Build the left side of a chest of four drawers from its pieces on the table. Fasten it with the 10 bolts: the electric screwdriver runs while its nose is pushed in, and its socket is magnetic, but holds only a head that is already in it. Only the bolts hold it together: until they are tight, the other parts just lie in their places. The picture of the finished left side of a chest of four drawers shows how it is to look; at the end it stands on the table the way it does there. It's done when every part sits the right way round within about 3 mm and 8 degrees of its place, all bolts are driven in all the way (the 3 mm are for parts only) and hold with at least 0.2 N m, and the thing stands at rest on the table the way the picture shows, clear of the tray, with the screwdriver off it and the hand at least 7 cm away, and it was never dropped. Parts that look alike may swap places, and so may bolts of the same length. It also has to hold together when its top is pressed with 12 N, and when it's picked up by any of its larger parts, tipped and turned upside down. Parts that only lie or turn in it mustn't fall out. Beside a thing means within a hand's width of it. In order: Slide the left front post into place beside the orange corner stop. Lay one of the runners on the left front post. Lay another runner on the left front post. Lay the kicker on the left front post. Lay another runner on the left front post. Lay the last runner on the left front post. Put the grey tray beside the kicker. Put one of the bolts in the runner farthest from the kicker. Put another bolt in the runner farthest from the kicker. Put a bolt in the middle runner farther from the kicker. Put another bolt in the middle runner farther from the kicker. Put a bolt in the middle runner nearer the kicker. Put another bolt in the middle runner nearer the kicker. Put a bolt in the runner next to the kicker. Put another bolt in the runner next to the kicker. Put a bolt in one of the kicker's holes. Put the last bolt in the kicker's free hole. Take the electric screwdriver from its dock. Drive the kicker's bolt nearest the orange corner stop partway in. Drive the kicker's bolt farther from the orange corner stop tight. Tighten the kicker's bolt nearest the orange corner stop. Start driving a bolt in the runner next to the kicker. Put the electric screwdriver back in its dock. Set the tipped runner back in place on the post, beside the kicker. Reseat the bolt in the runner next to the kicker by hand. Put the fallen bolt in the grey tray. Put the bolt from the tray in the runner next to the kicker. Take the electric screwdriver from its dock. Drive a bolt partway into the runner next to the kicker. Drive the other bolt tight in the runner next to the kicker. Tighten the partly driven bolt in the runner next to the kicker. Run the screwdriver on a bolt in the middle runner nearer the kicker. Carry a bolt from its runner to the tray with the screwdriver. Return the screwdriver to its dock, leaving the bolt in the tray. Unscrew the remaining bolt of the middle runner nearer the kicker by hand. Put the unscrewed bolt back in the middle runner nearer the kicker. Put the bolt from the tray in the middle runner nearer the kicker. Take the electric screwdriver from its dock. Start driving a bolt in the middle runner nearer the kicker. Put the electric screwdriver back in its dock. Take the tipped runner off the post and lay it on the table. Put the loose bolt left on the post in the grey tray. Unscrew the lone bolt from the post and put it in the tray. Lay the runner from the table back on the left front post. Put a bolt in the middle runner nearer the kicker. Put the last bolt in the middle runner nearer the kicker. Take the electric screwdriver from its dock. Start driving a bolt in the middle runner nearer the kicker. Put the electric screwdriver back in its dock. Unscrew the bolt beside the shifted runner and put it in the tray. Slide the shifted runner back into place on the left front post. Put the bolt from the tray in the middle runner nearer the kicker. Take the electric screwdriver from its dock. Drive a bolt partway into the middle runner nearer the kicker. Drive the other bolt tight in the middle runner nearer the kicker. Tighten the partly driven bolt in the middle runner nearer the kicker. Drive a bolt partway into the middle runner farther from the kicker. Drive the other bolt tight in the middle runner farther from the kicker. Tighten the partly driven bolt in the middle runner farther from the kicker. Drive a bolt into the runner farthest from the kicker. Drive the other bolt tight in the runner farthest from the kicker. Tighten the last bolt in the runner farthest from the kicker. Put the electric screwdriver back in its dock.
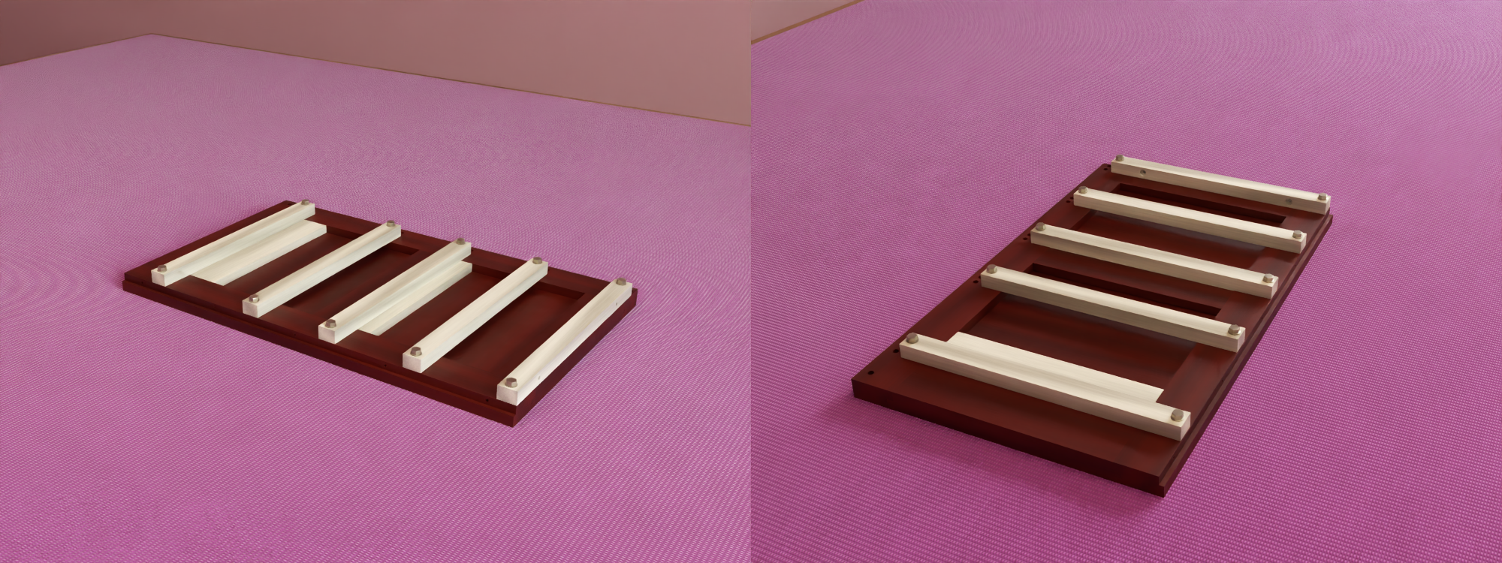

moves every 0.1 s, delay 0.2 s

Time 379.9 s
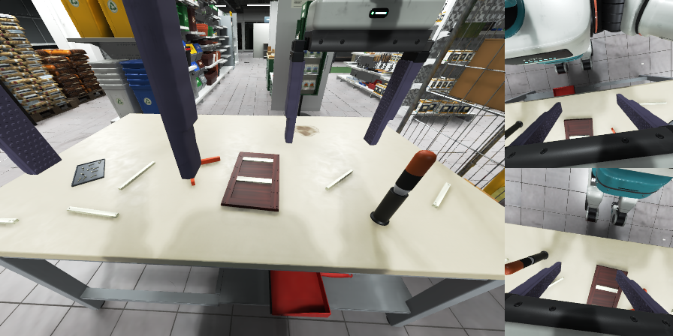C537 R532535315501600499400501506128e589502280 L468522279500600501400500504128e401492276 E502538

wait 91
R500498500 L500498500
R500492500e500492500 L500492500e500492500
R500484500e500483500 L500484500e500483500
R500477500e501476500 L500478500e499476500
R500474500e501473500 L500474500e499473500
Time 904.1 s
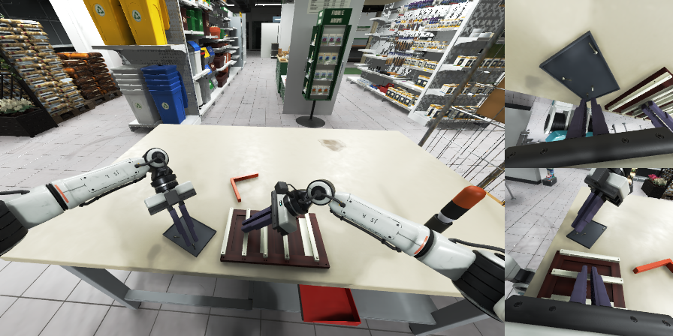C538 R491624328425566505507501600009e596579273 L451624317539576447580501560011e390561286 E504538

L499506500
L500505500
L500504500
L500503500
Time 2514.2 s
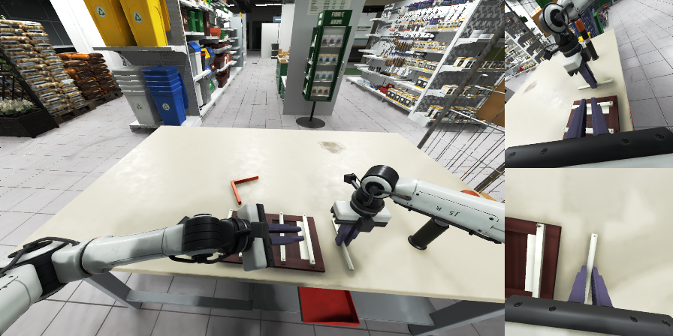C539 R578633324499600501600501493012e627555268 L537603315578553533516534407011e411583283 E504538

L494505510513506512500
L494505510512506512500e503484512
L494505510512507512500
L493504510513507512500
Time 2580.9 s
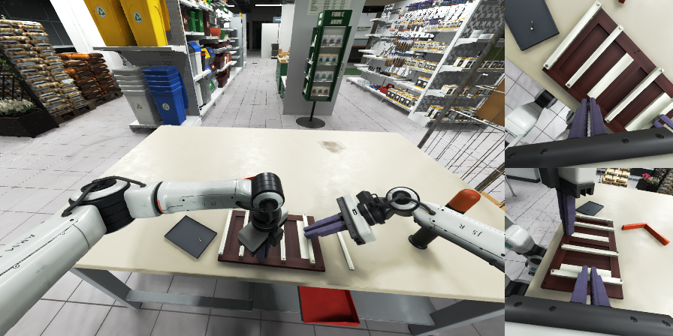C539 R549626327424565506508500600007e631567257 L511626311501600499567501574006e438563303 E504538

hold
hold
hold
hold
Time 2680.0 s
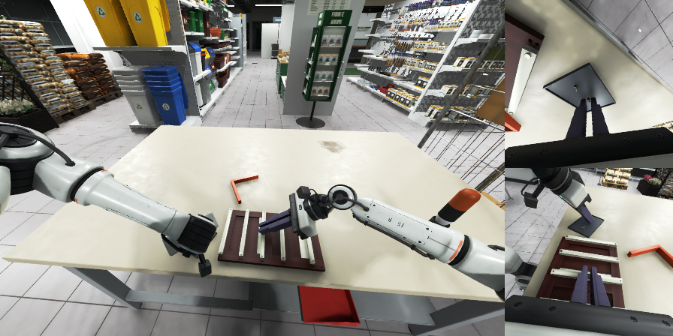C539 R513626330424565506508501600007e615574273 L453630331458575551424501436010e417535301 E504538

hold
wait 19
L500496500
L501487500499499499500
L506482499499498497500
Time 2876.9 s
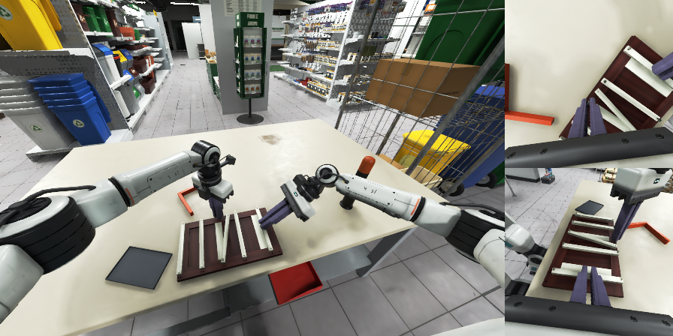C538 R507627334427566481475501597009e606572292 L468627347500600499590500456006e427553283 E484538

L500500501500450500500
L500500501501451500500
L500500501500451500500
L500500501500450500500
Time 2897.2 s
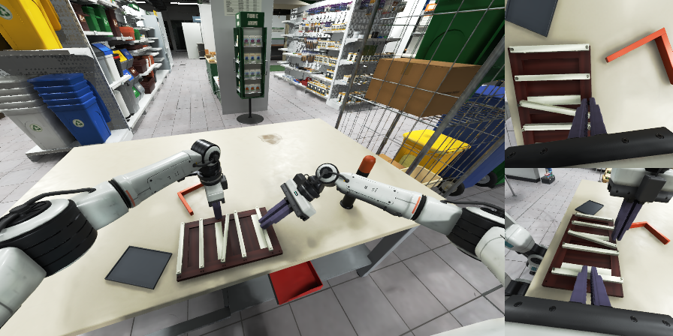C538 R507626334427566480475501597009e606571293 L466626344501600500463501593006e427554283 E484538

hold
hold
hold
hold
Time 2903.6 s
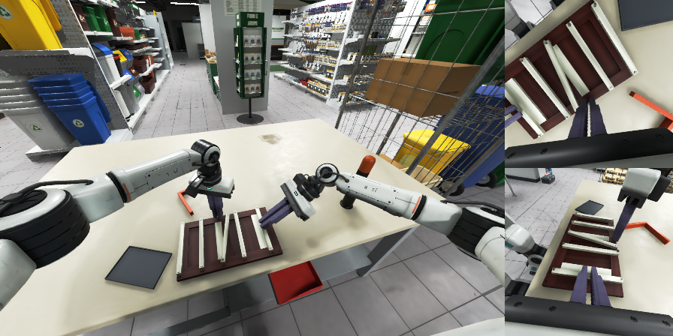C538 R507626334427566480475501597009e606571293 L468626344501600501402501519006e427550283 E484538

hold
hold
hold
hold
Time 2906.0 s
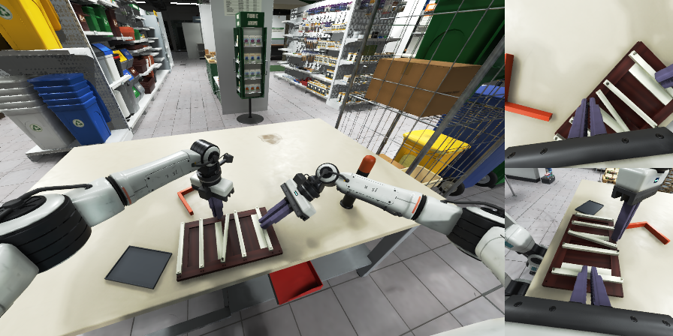C538 R507626334427566480475501597009e606571293 L467626347500600499594500466006e426552283 E484538

L500500500500450500500
L500500500500450500500
L500500500500450500500
L500500500500450500500
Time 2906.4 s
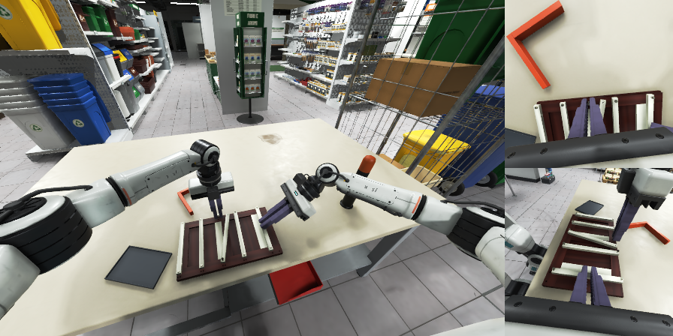C538 R507626334427566480475501597009e606571293 L466626346501600499592499540006e426553283 E484538

L500500500499450500500
L500500501499450500500
L500500501500450500500
L500500500500450500500
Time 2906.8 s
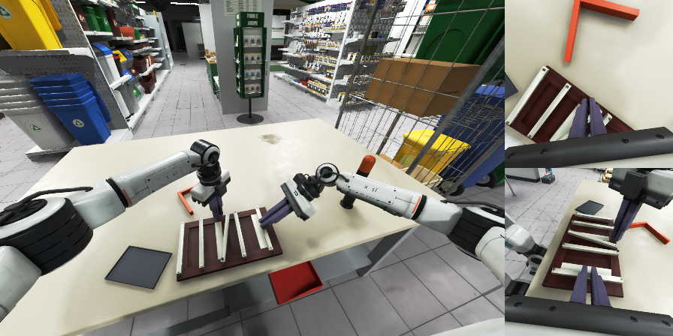C538 R507626334427566480475501597009e606571293 L466626345502600499539500592006e426553283 E484538

L500500500500457500500
L500499501500475500500
L500498501
hold
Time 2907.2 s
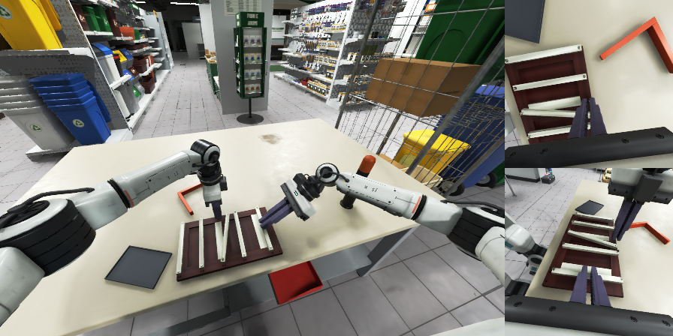C538 R507626334427566480475501597009e606571293 L466626344502600500469500595006e427554283 E484538

hold
hold
hold
hold
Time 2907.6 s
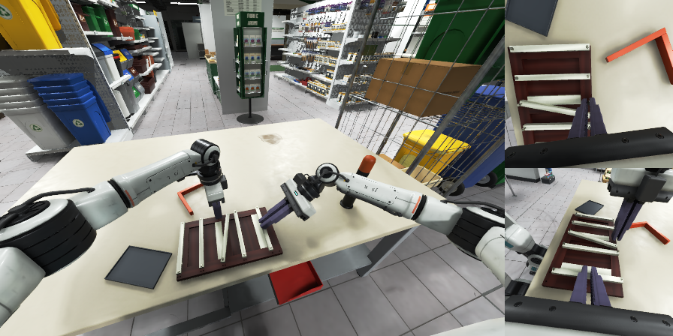C538 R507626334427566480475501597009e606571293 L466626344502600500462501593006e427554283 E484538

L500499500
hold
hold
hold
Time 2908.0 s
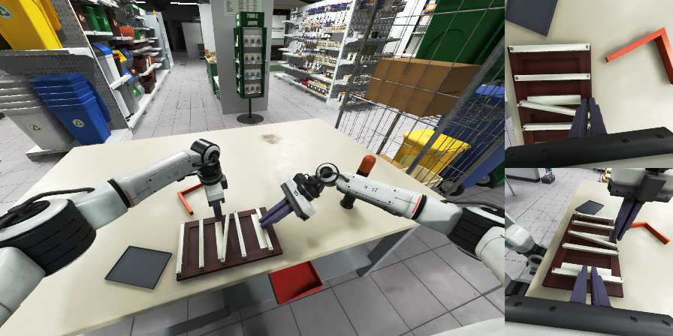C538 R507626334427566480475501597009e606571293 L466625344502600500463500593006e427554282 E484538

hold
hold
hold
hold
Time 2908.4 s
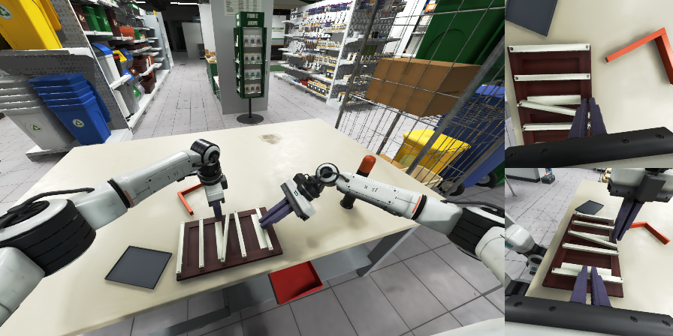C538 R507626334427566480475501597009e606571293 L466626344502600500463500593006e426554282 E484538

hold
hold
hold
hold
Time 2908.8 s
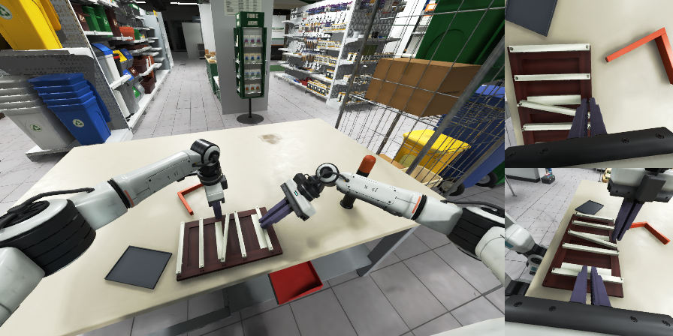C538 R507626334427566480475501597009e606571293 L466626344502600500463500593006e426554282 E484538

hold
hold
hold
hold
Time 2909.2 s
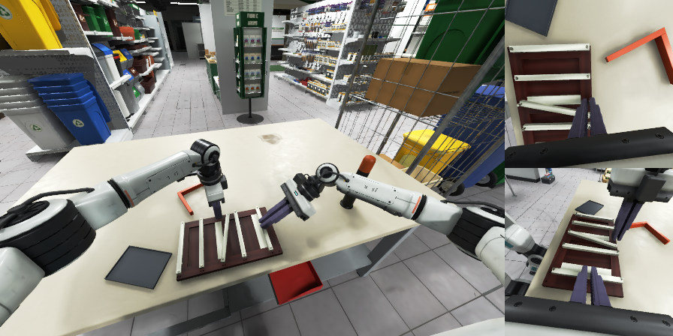C538 R507626334427566480475501597009e606571293 L466626344502600500463500593006e426554282 E484538

hold
hold
hold
hold
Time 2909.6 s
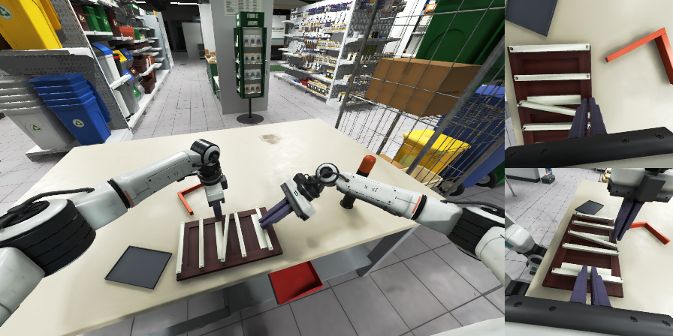C538 R507626334427566480475501597009e606571293 L466626344502600500463500593006e426554282 E484538

hold
hold
hold
hold
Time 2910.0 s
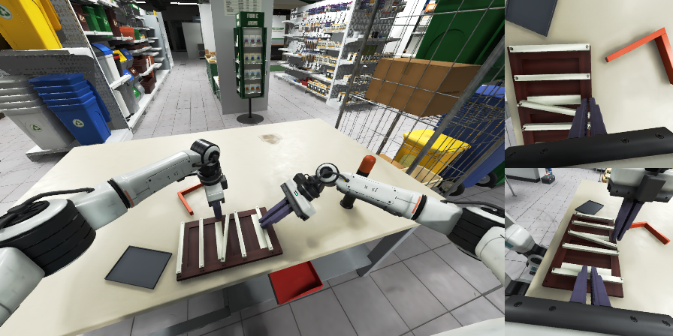C538 R507626334427566480475501597009e606571293 L466626344502600500463500593006e426554282 E484538

hold
hold
hold
hold
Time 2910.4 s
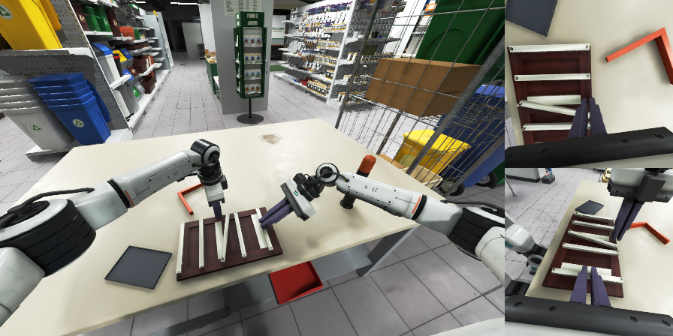C538 R507626334427566480475501597009e606571293 L466626344502600500463500593006e426554282 E484538

hold
hold
hold
hold
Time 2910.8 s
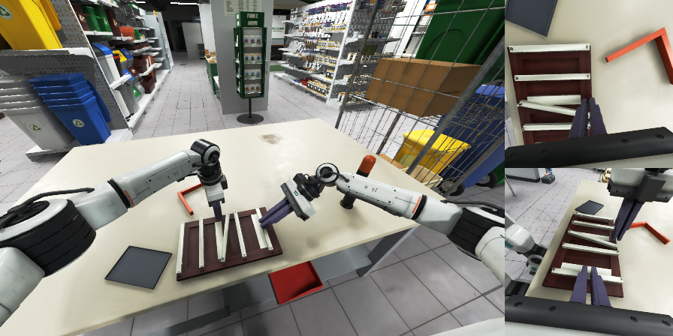C538 R507626334427566480475501597009e606571293 L466626344502600500463500593006e426554282 E484538

hold
hold
hold
hold
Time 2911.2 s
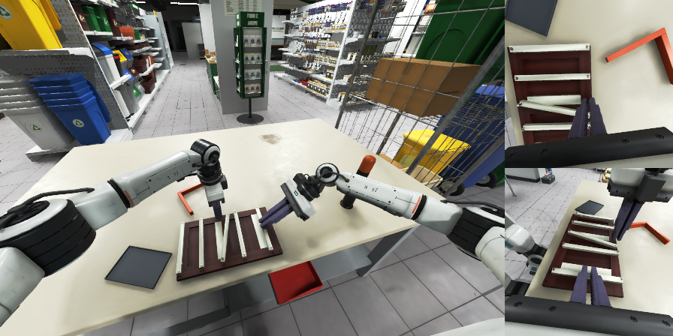C538 R507626334427566480475501597009e606571293 L466626344502600500463500593006e426554282 E484538

hold
hold
hold
hold
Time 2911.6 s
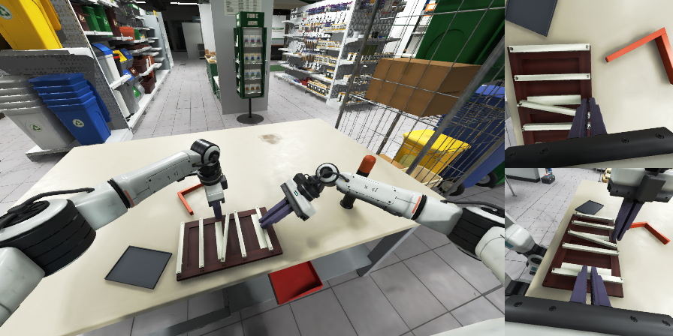C538 R507626334427566480475501597009e606571293 L466626344502600500463500593006e427554282 E484538

hold
hold
hold
hold
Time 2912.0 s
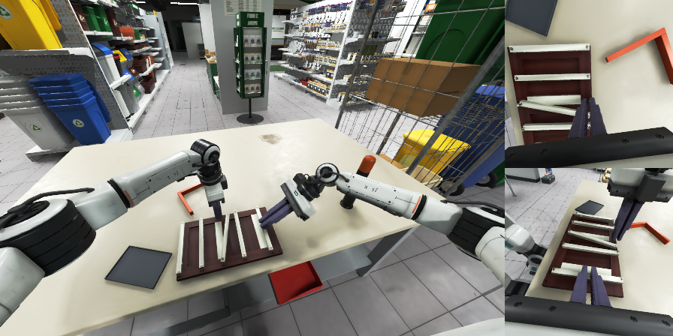C538 R507626334427566480475501597009e606571293 L466626344502600500463500593006e427554282 E484538

hold
hold
hold
hold
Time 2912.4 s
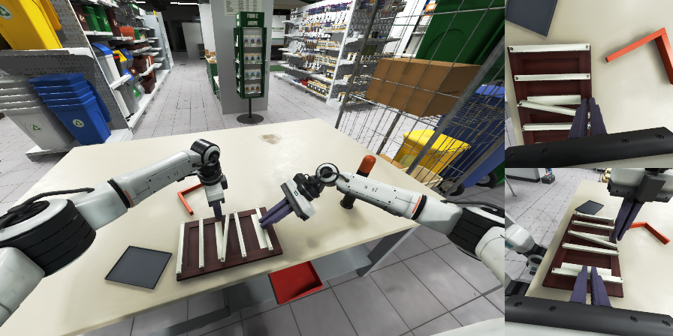C538 R507626334427566480475501597009e606571293 L466626344502600500463500593006e427554282 E484538

hold
hold
hold
hold
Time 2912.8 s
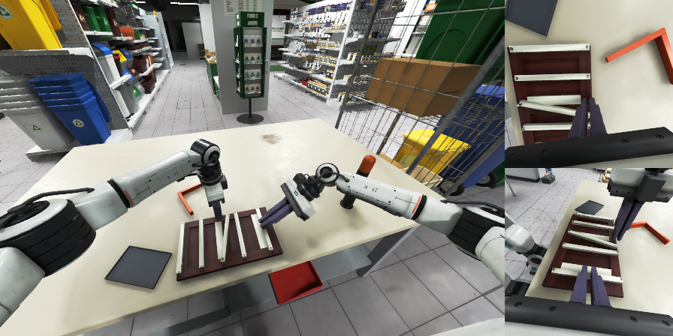C538 R507626334427566480475501597009e606571293 L466626344502600500463500593006e427554282 E484538

hold
hold
hold
hold
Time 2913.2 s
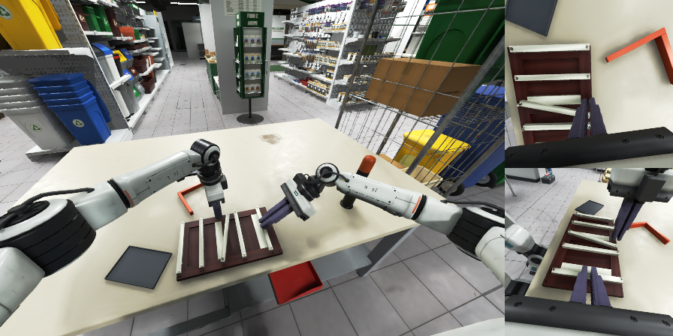C538 R507626334427566480475501597009e606571293 L466626344502600500463500593006e427554282 E484538

L500500500
L500501500500500500514
L500500500500500500508
hold
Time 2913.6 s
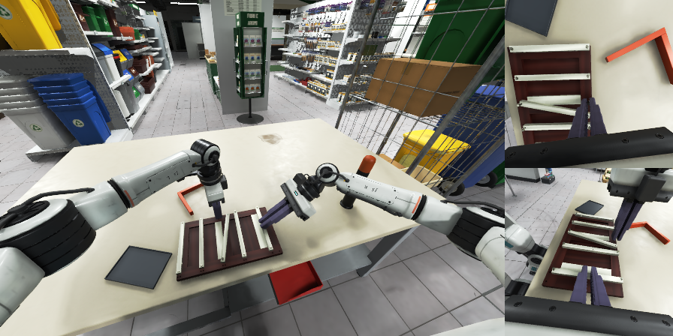C538 R507626334427566480475501597009e606571293 L466626344502600500463500593006e427554282 E484538

hold
hold
hold
L500501500500509500500
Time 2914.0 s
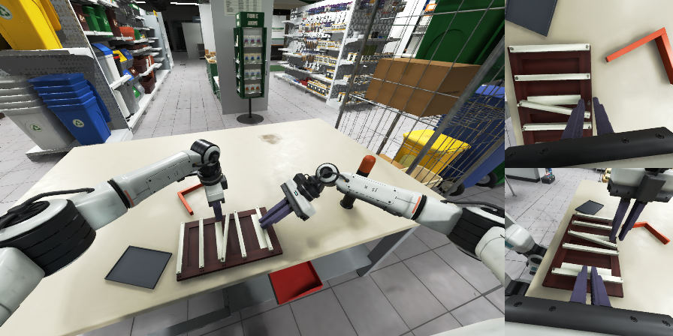C538 R507626334427566480475501597009e606571293 L466626344502600500463500593015e426554283 E484538

L500500500500529500500
L500500500500544500500
L500500501500550500500
L500500501500550500500
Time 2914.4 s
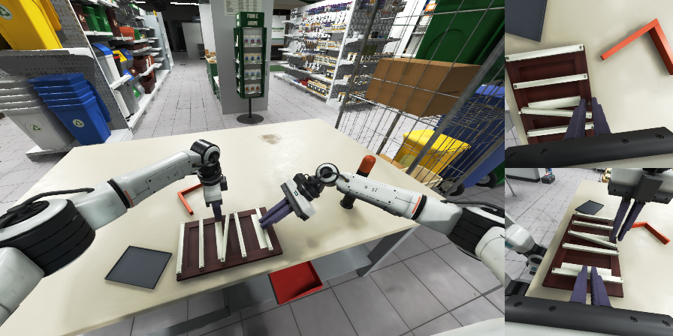C538 R507626334427566480475501597009e606571293 L466626344502600500481500598014e426554283 E484538

L500500500500550500500
L500500500500550500500
L500500500500550500500
L500500500500550500500
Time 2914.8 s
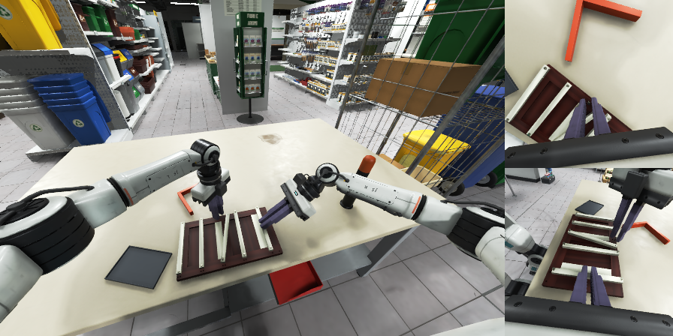C538 R507626334427566480475501597009e606571293 L466626345501600499554500584014e426553283 E484538

L500501500500550500500
L500501501500550500500
L500500501500550500500
L500500500500550500500
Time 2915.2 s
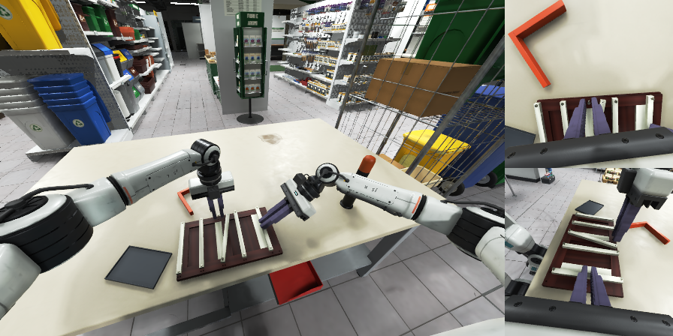C538 R507626334427566480475501597009e606571293 L466626347500600498597500525014e426552283 E484538

L500500500500550500500
L500500500500550500500
L500500500500550499500
L500500501500550499500
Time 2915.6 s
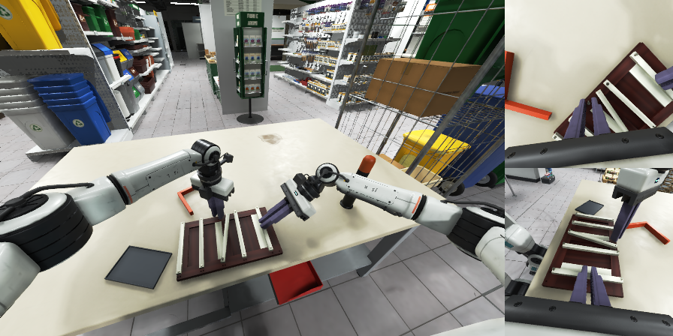C538 R507626334427566480475501597009e606571293 L468626347499600499587500451014e427551283 E484538

L500500501500550500500
L500500500500550500500
L500501500500550500500
L500501500500549500500
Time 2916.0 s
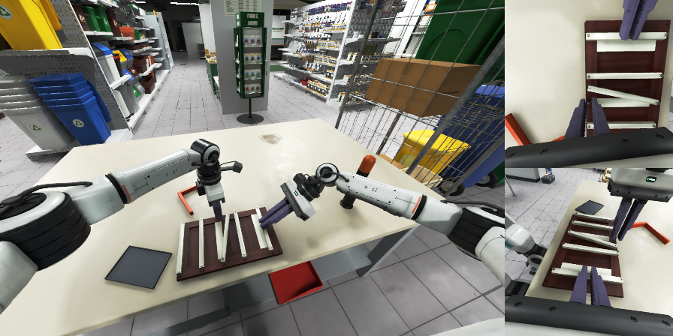C538 R507626334427566480475501597009e606571293 L469625347499600500530500405014e426551283 E484538

L500500500500550500500
L500500500500550500500
L500500500500550500500
L500500500500550501500
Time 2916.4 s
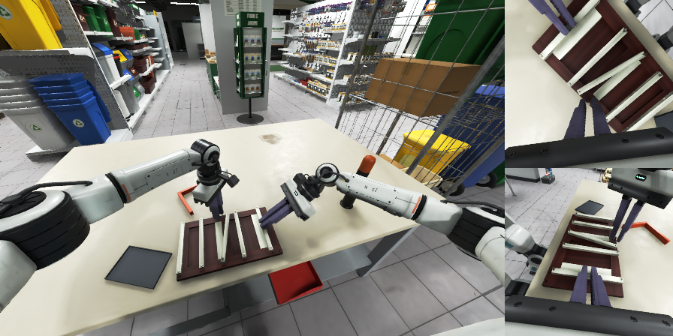C538 R507626334427566480475501597009e606571293 L469626345500600501457500410014e426550283 E484538

L500500501500550501500
L500501501500550500500
L500501500500550500500
L499500500500540500500
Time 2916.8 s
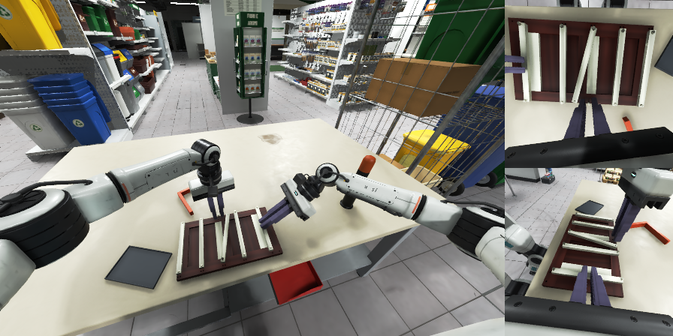C538 R507626334427566480475501597009e606571293 L469625344500600501407500464014e427550283 E484538

L500500501500520500500
L500501501500506500500
hold
hold
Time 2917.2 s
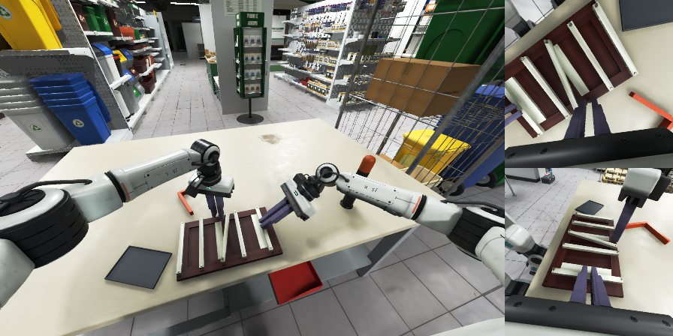C538 R507626334427566480475501597009e606571293 L468626344501600501402501518014e426549283 E484538

L500500500500499500486
hold
hold
hold
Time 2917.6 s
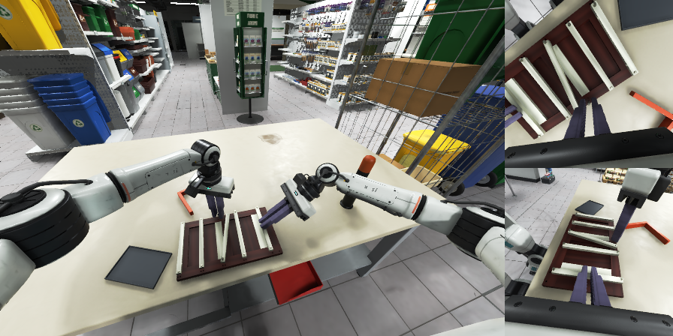C538 R507626334427566480475501597009e606571293 L468626344501600501402501519014e426549283 E484538

hold
hold
hold
hold
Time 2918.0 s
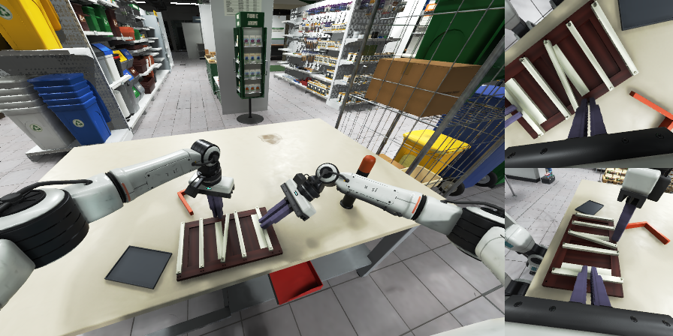C538 R507626334427566480475501597009e606571293 L468626344501600501402501519006e426549283 E484538

hold
hold
hold
hold
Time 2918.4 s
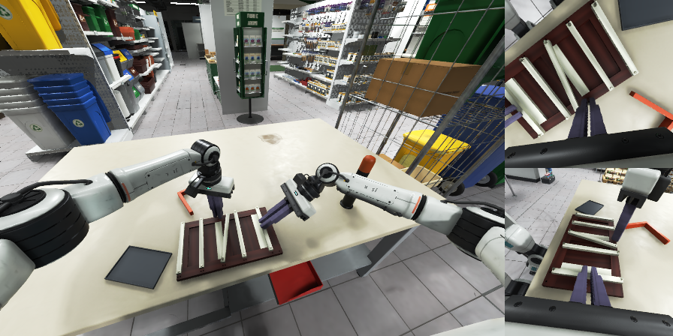C538 R507626334427566480475501597009e606571293 L468626344501600501402501519006e426549283 E484538

hold
hold
hold
hold
